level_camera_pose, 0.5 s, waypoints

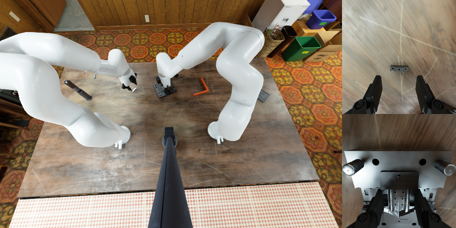R -47 746 519, 0 100 0, 43 0 -90, 50. L -290 714 507, 0 100 0, 53 0 85, 56. Camera 782, 0 93 36, 100 0 0
R488687380500600500543500410050 L427679377500600500553500585056

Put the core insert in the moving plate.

R489687380500600499543499410065
